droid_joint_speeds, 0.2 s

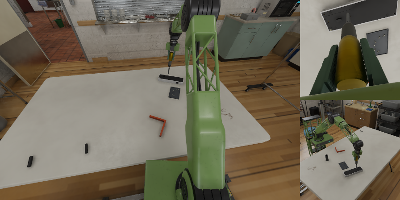R joints -2 48 70 2 70 14, 997 42 222, -13 4 -99, -23 -97 -1, 35. Torso joints 587. Base. Head 2 48. Camera 19 197 747, 67 2 -74, 3 -100 0

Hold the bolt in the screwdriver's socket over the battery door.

[0.00, 0.00, 0.00, 0.00, 0.00, 0.00, 0.76, 0.000, 0.000, 0.000, 0.00, 0.00, 0.00]
